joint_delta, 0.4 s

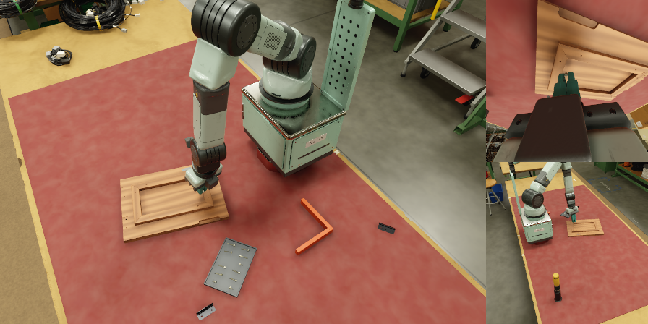R joints -28 47 -8 131 -62 11 -18, 335 30 827, 6 -27 -96, 98 20 1, 6. Camera 552 655 1690, -33 -57 -76, -86 51 -1

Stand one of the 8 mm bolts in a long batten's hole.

R814477611535457414378494
